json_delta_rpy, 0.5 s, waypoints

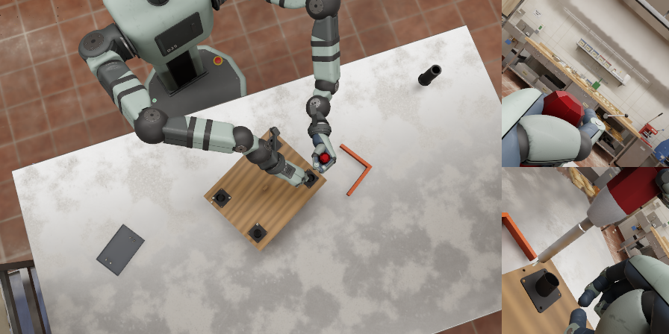R 653 65 188, 14 8 -99, 87 47 16, 0, tips 15 31 91, 16 48 92, 6 37 62, -8 33 55. L 678 86 328, 34 -94 10, -94 -35 -8, 0, tips 30 -55 85, 16 -29 60, 4 -28 60, -8 -25 56. Base. Camera 714 -134 1418, -13 8 -99, 55 83 0

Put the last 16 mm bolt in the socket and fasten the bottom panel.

{"right": {"position": {"x": -0.4, "y": -0.1, "z": 0.5}, "thumb": {"thumb_x": 0.1, "thumb_y": -0.2, "thumb_z": 0.0}, "middle": {"middle_x": 0.0, "middle_y": 0.0, "middle_z": 0.1}, "ring": {"ring_x": 0.0, "ring_y": 0.0, "ring_z": 0.1}}, "left": {"position": {"x": 0.5, "y": -0.4, "z": -10.5}, "rotation": {"roll": 0.2, "pitch": 0.0, "yaw": 0.0}, "thumb": {"thumb_x": -2.1, "thumb_y": -4.4, "thumb_z": -2.5}, "index": {"index_x": 1.1, "index_y": -9.0, "index_z": -15.0}, "middle": {"middle_x": -0.3, "middle_y": -10.1, "middle_z": -10.9}, "ring": {"ring_x": -0.8, "ring_y": -9.9, "ring_z": -12.1}}}
